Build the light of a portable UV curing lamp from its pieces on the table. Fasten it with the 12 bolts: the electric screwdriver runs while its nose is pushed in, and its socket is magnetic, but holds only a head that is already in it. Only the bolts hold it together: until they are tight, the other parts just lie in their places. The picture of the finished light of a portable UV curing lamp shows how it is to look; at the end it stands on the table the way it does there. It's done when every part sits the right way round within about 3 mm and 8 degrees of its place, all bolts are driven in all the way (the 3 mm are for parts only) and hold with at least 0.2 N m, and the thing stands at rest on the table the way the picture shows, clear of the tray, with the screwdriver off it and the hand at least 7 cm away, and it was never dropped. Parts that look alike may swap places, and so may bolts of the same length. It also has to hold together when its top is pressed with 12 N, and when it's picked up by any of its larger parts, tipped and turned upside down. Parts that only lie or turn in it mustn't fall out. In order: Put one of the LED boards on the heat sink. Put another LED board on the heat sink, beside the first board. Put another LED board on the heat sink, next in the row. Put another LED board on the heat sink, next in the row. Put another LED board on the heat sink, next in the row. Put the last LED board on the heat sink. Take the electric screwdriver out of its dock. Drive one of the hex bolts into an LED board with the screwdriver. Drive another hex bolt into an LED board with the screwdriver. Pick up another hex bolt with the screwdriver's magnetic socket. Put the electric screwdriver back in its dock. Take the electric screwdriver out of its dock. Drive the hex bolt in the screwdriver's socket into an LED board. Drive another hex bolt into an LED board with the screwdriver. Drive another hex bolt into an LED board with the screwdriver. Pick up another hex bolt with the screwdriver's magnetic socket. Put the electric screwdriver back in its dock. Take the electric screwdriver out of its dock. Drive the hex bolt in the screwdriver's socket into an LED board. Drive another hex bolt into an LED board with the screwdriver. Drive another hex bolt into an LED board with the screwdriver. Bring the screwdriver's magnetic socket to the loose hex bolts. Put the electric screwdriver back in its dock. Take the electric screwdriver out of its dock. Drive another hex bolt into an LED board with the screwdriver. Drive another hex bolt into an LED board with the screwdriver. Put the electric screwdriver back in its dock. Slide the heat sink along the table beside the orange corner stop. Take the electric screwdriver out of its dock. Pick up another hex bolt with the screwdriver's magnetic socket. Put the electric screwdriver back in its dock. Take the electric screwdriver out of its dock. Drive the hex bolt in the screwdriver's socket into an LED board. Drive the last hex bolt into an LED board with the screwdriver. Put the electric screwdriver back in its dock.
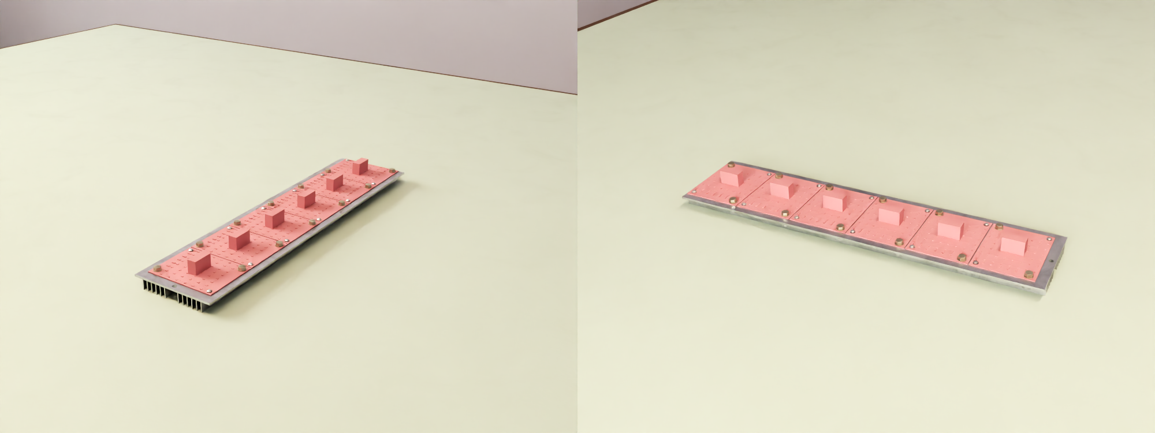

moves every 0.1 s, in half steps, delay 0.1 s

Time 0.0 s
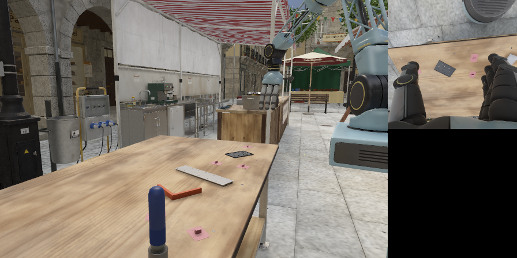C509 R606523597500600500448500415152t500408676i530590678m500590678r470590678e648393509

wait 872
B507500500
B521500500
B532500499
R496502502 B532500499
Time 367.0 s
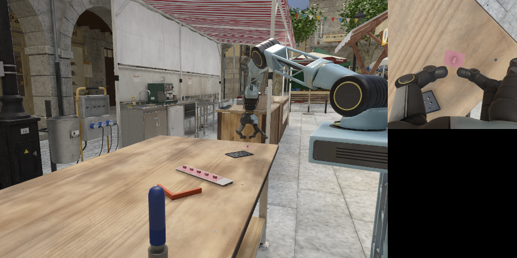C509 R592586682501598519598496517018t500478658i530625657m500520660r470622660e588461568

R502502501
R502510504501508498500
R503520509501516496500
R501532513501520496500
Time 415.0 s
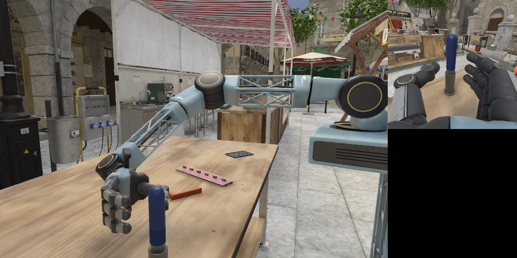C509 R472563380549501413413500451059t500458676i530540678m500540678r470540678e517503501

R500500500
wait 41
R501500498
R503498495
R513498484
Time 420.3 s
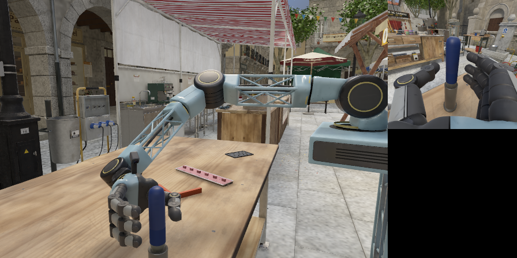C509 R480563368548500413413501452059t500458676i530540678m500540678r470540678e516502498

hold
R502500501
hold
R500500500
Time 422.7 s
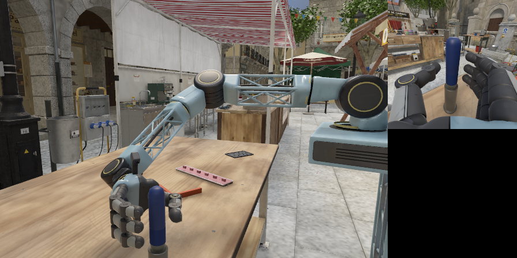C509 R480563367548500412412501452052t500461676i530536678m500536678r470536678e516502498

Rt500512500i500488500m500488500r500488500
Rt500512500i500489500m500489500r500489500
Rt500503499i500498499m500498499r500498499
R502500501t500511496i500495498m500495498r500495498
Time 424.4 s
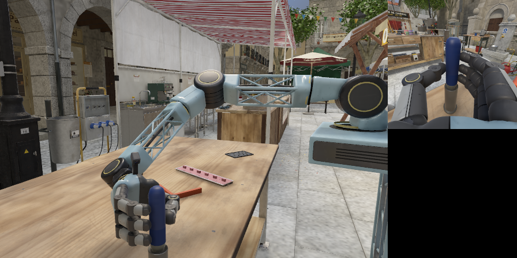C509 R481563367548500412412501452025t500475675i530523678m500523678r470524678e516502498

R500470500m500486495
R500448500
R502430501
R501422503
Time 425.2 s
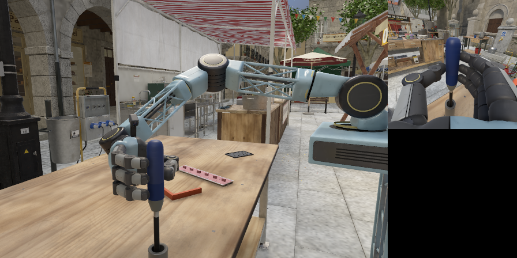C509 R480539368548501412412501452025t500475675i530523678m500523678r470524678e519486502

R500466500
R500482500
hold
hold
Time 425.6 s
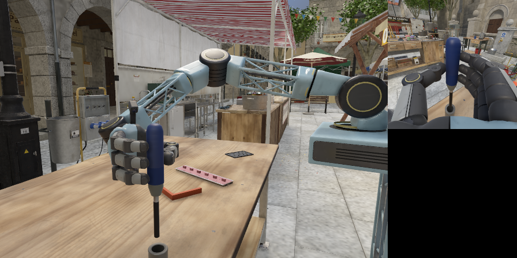C509 R480533367548501412412501452025t500475675i530523678m500523678r470524678e520482502

Rt500524490
hold
hold
hold
hold
hold
hold
hold
hold
hold
hold
hold
hold
hold
hold
hold
hold
hold
hold
hold
hold
hold
Rr500485495
hold
hold
hold
hold
hold
hold
hold
hold
hold
hold
hold
hold
hold
hold
hold
hold
hold
hold
hold
hold
hold
hold
Rm500485495
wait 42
Rt500524491
hold
hold
hold
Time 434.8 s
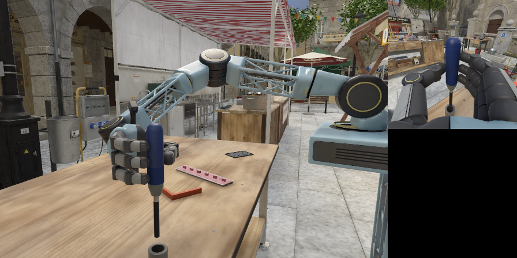C509 R480533368548500412412501452025t500474675i530523678m500523678r470523678e520482502

hold
Ri500487496
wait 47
R502498504
R507498512
R513500528502500501500
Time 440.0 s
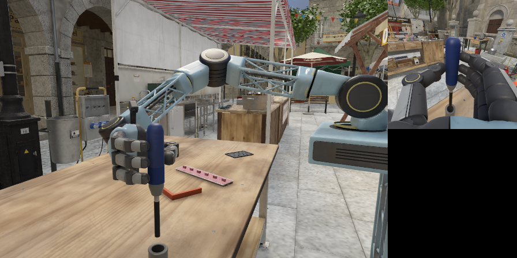C509 R481533368548500412412501452025t500474675i530523678m500523678r470523678e520482502

R521500548503498502500t500525490
R534502568507494504500
R542506582510494507500
R548506591513492506500
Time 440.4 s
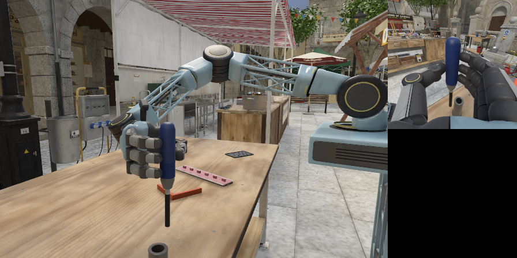C509 R486534380550505413413500450025t500474675i530523678m500523678r470523678e524477509

R553508595513492506500
R552512592512490508500
R549516592513490509500e539448535
R545518592513490509500
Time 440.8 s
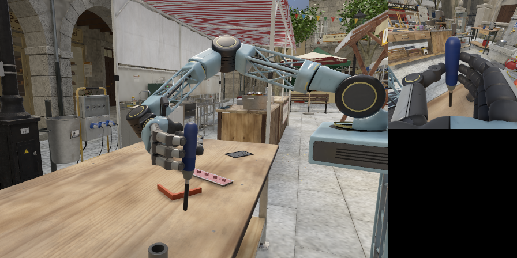C509 R497536399553515417416500446025t500474675i530523678m500523678r470523678e533467521

R546518595513490509500
R549516597513490509500
R553512595513490509500
R556510594513490509500
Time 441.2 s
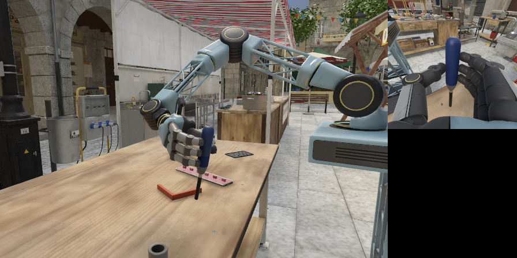C509 R507541420556526422419501442025t500474675i530523678m500523678r470523678e543456529

R554510593513488509500
R551512593513488509500
R552514596512490510500
R551514598511490509500
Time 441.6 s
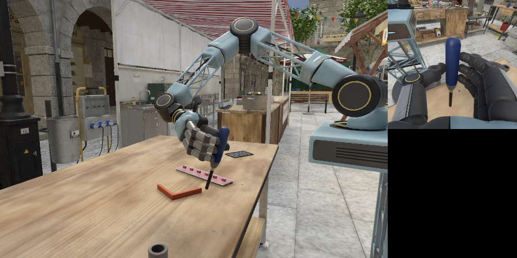C509 R518544440559537428423501437025t500474675i530523678m500523678r470523678e554446535

R552510599511490509500
R552512599513490509500
R552512599513490509500
R551514601512490510500
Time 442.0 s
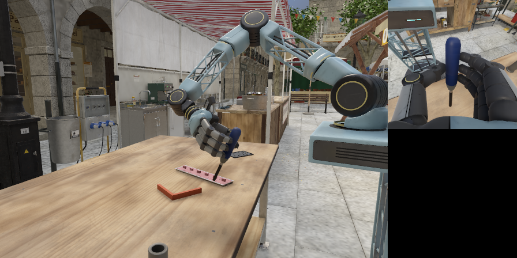C509 R530547461560547435426500433025t500474675i530523678m500523678r470523678e566438540

R549516600512490510500
R552518599512490510500
R553518597512490510500
R553516602512490510500
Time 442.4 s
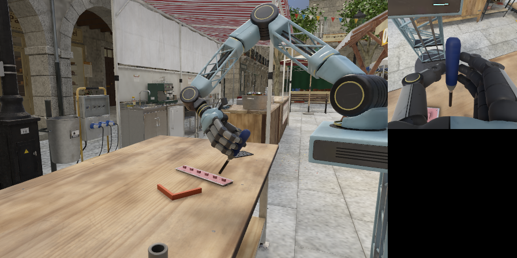C509 R540551482559557443430500428025t500474675i530523678m500523678r470523678e578431543

R551516605512490510500
R553518604511490512500
R556518601510490511500
R557518599511492509500e554484509
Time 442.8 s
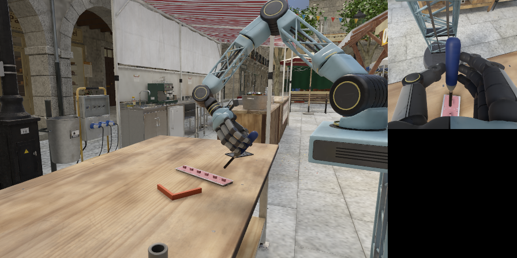C509 R552555505557566451435500424025t500474675i530523678m500523678r470523678e590425545

R552518599512492510500
R548520601511490512500
R548520601511490512500
R548516601510492511500
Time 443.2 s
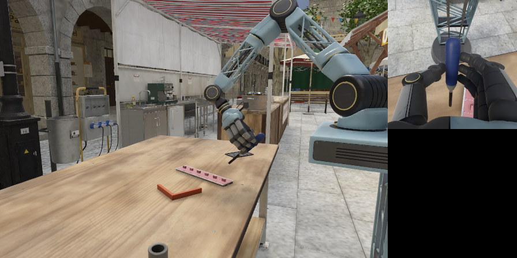C509 R563559526554574458439500421025t500474675i530523678m500523678r470523678e601422548

R549510600510492511500e552488508
R551508598511490512500
R549512600511490512500
R548516601510492511500
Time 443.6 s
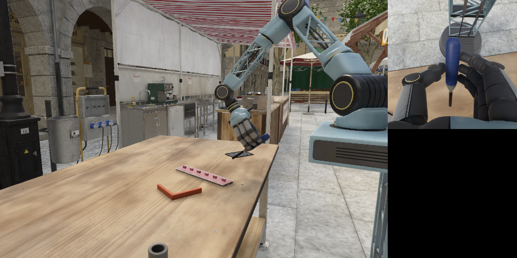C509 R574562547549580466444500417025t500474675i530523678m500523678r470523678e612420550

R549520604510492511500e548506515
R546520605510492511500
R546516605508492513500
R548514606510492514500
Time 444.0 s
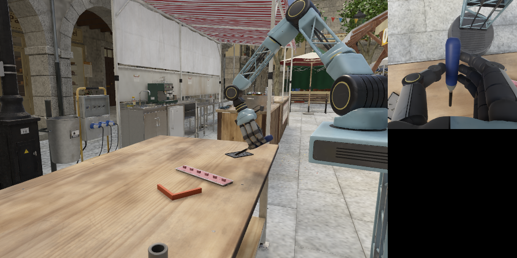C509 R584567569544586473448500415025t500474675i530523678m500523678r470523678e622422553

R551514605511492512500
R546520595510492511500e543518519
R536528584506494509500
R529536572504496508500
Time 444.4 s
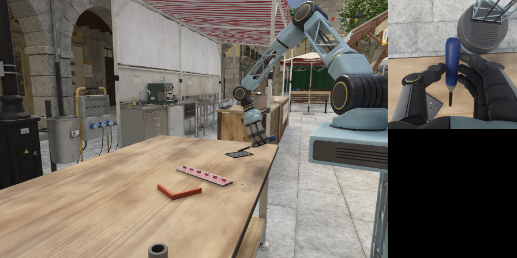C509 R594571590537591480452500412025t500474675i530523678m500523678r470523678e631424556

R520540556504496505500
R514536538
R508526524503498502500
R504512512
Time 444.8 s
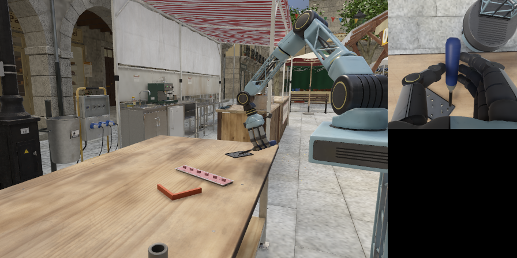C509 R598579601535592481454499411025t500474675i530523678m500523678r470523678e635432562

R501504506
R499500502
hold
hold
hold
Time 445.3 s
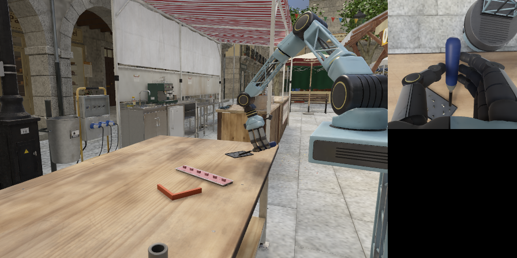C509 R598581602535592482454500411025t500474675i530523678m500523678r470523678e635433563

hold
hold
hold
R500498500
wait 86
Ri500488496
hold
hold
hold
hold
hold
hold
hold
hold
hold
hold
hold
hold
R499498502
R497500505500498500500
R493502510500496500500
R489506517502492501500
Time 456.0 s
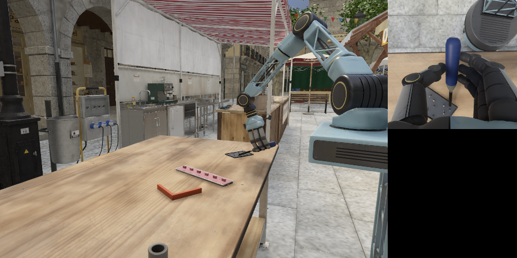C509 R598581603535592483455500411025t500474675i530523678m500523678r470523678e635433563

R489508517502492501500
R491510511
R491510506
R489506505
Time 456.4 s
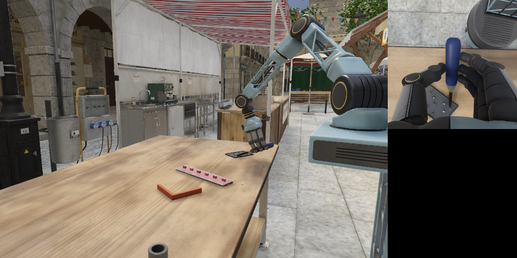C509 R596583606535592484459500409025t500474675i530523678m500523678r470523678e633436565

R488502504
R489500502
R491500503i500487496
R487498506
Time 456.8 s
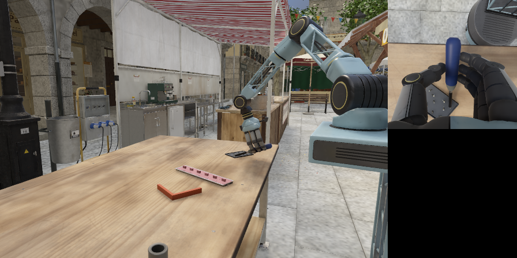C509 R593584607535593485459500409025t500474675i530523678m500523678r470523678e631437566

R486498507
R486498507
R487500506e500512507
R487500506
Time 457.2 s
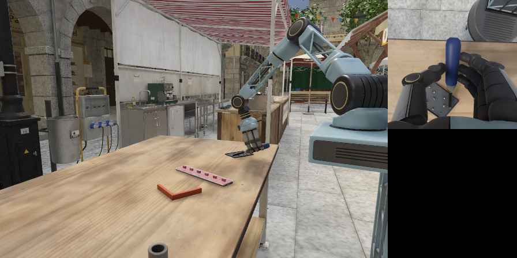C509 R590584609535593485459500409025t500474675i530523678m500523678r470523678e630439567

R490500508
R493498510
R493498510
R493498510
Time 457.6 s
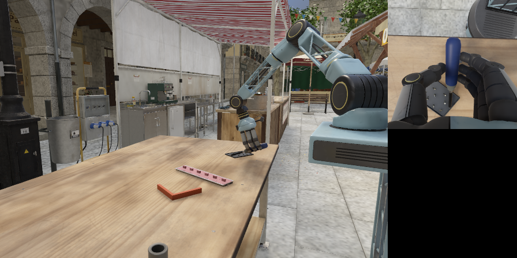C509 R588584610535593485459500409025t500474675i530523678m500523678r470523678e630441568

R491498506500504500500
R489498502500508500500
R487500498500512500500
R485500497500514500500
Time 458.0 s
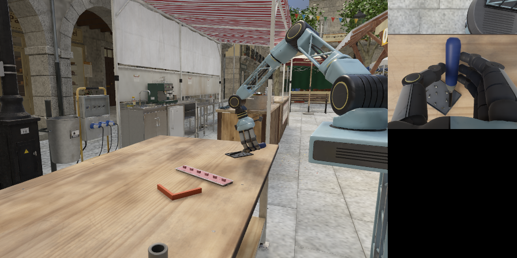C509 R586584612534593483455500411025t500474675i530523678m500523678r470523678e629442569

R485498497500516500500
R483496496500516500500
R483498493500516500500
R483498493498516499500
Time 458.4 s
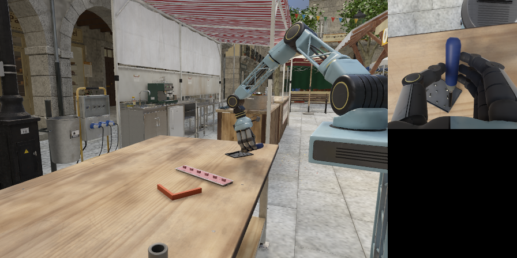C509 R583584611531593480445500417025t500474675i530523678m500523678r470523678e627443569

R484498495498516499500
R486500496500514500500
R486500496500512500500r500486496
R488498497500508500500
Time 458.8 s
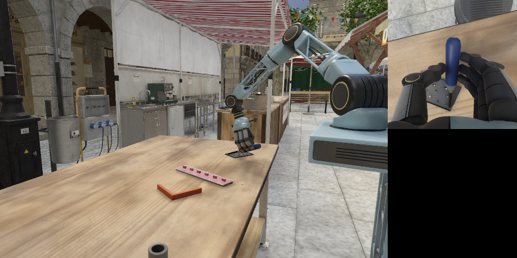C509 R579584609529593476436500423025t500474675i530523678m500523678r470523678e625444570

R489498498
R493498500500502500500
R494500501
R496500502
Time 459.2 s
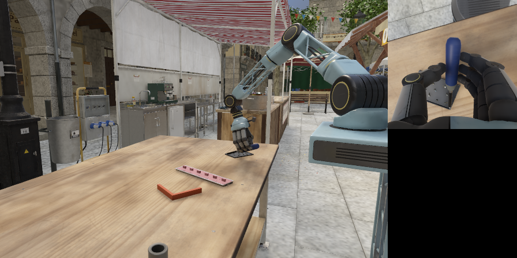C509 R577584609528593475433500425025t500474675i530523678m500523678r470523678e624444570

R496500502
R495500504
R495500504
R494502506
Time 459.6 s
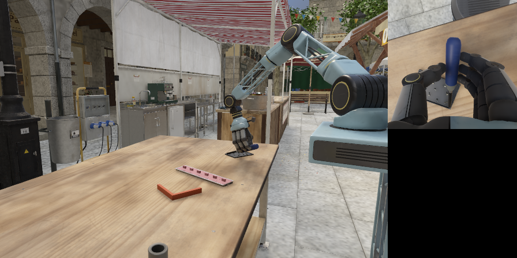C509 R577585610528593475433500425025t500474675i530523678m500523678r470523678e624445570

hold
R493502503
hold
Rr500487496
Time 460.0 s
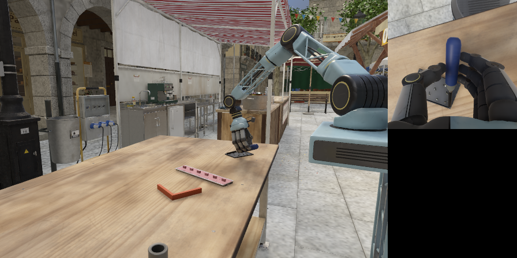C509 R576585610528593475433500425025t500474675i530523678m500523678r470523678e623446570

hold
hold
hold
R496502502i500486495
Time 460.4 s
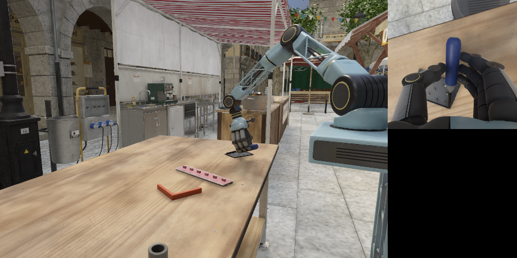C509 R576585610528593475433500425025t500474675i530523678m500523678r470522678e623446570

hold
hold
hold
hold
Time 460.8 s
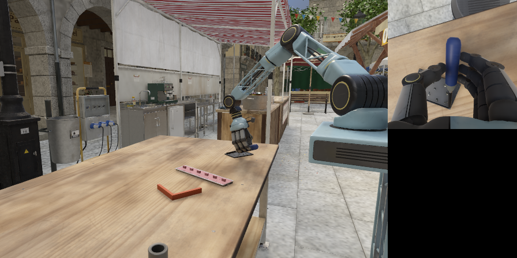C509 R576585610528593475433500425025t500474675i530523678m500523678r470522678e623446570

R497498501
R499494497
R504490493
R509488489
